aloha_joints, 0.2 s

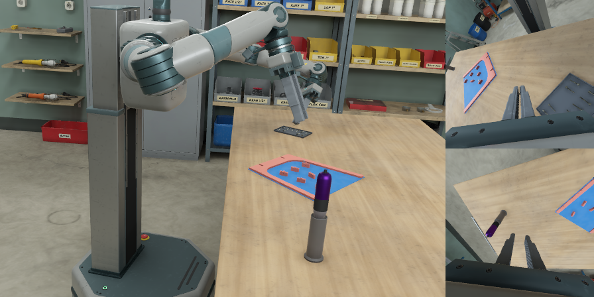R joints 100 67 -77 118 -99 99 -122, 585 -418 312, 40 -14 -90, 19 98 -6, 27. L joints 67 65 -75 84 -56 87 41, 535 377 83, -25 -64 -73, -51 73 -46, 6. Torso joints 636. Base. Camera 641 -1649 632, -19 93 -33, 97 22 6
[1.171, 1.137, -1.301, 1.468, -0.978, 1.521, 0.717, 0.05, 1.753, 1.163, -1.336, 2.051, -1.736, 1.731, -2.127, 0.21, 0.636, 0.000, 0.000, 0.000]

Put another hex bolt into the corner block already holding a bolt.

[1.166, 1.028, -1.249, 1.482, -1.036, 1.534, 0.354, 0.00, 1.753, 1.164, -1.336, 2.052, -1.736, 1.730, -2.127, 0.21, 0.636, 0.000, 0.000, 0.001]
